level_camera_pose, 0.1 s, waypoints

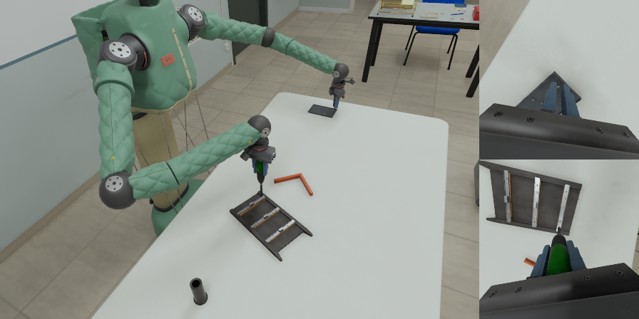R 19 832 901, 0 100 0, -89 0 46, 31. L 483 968 1572, 0 100 0, 5 0 -100, 11. Camera 1011, -5 65 76, 100 8 0
R505708475500600500411500546031 L621742643500600500505500400011

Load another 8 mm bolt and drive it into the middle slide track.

R505709475500600500412500547000 L621742643500600499505500400011
